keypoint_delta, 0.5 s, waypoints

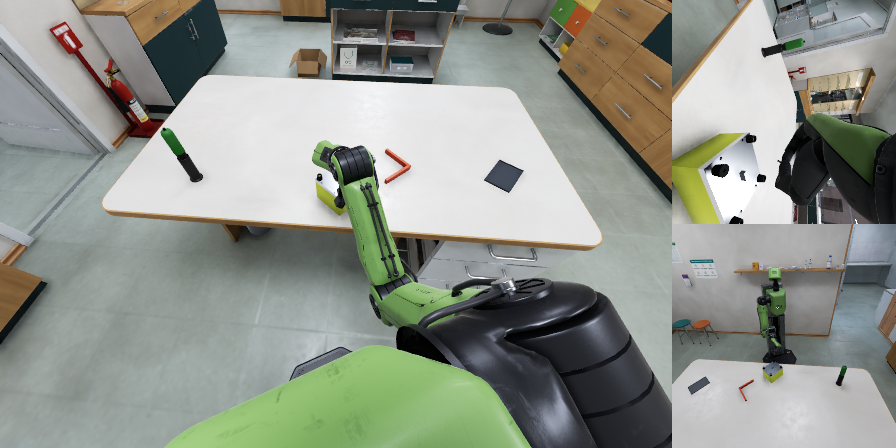R 0 477 526, 33 72 61, -85 -6 52, 0, tips 18 40 106, 19 54 107, 6 44 69, -10 41 61. Base. Head -22 56. Camera 1435, 0 83 56, 100 0 0

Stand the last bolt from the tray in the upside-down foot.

R506527500504502494505503494t500500500i500499499m500500500r500500500 B500500500 E500499
